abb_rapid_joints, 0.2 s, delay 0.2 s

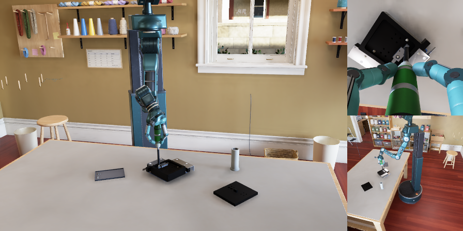R joints 18 20 106 33 -98 139, 503 -70 946, 1 3 -100, -80 -60 -2, 25, tips 0 -20 151, 18 10 151, -18 10 151. Torso joints 726. Base. Camera 1959 -369 1548, -92 24 -30, 26 96 -3
MoveAbsJ [17.9,20.0,105.6,33.5,-97.8,138.5], vmax, fine, tool0;
g_MoveTo 24.5;
Set_thumb [0.0,-20.4,151.0];
Set_index [17.9,10.3,151.1];
Set_middle [-17.9,10.3,151.0];
Set_torso [726.1];
Set_base [0.0,0.0,0.0];

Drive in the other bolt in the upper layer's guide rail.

MoveAbsJ [17.9,19.6,105.2,33.4,-97.1,138.1], vmax, fine, tool0;
g_MoveTo 9.3;
Set_thumb [0.0,3.7,137.0];
Set_index [-6.1,-10.7,132.2];
Set_middle [5.1,-10.7,133.8];
